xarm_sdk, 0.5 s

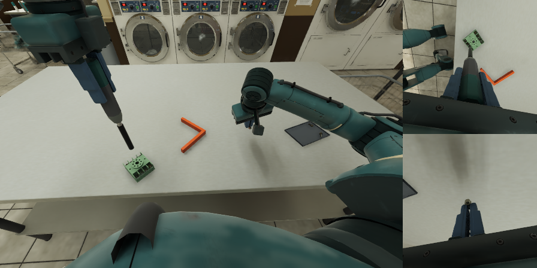R 445 -310 83, 29 -29 -91, 12 96 -26, 4. L 412 76 299, -1 -2 -100, 94 -35 0, 28. Base. Head -17 46. Camera 106 -24 451, 66 -21 -72, -30 -95 0
right.set_servo_cartesian([445.3, -309.5, 83.1, -164.0, 18.3, 177.7])
right.set_gripper_position(28)
left.set_servo_cartesian([412.1, 75.6, 299.1, 179.9, 1.3, 69.3])
left.set_gripper_position(220)
base.move(0.0, 0.0, 0.0)
head.move(-17.5, 45.9)

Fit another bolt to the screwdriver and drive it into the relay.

right.set_servo_cartesian([457.7, -246.6, 92.3, -151.9, 16.4, 211.7])
right.set_gripper_position(2)
left.set_servo_cartesian([411.9, 75.6, 300.0, 179.9, 1.3, 69.3])
left.set_gripper_position(0)
base.move(0.1, 0.1, 0.0)
